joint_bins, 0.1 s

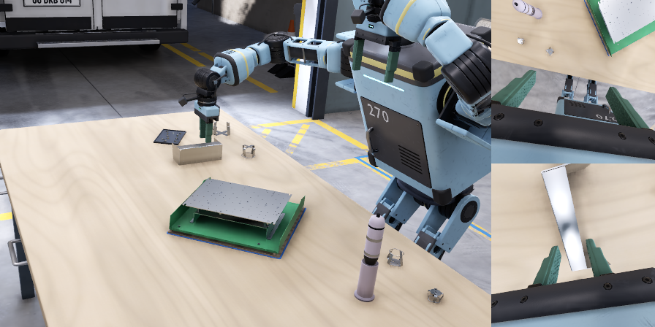R joints 106 76 -99 89 -91 73 13, 458 -529 849, 0 1 -100, -1 -100 -1, 40. L joints 140 35 -66 111 128 -115 90, 334 149 1244, 0 0 -100, 0 -100 0, 110. Torso joints 431. Base. Camera 1233 1178 1546, -45 -81 -39, -89 46 6

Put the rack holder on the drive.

127 127 128 127 128 126 128 94 128 128 128 128 128 128 128 255 128 128 128 128
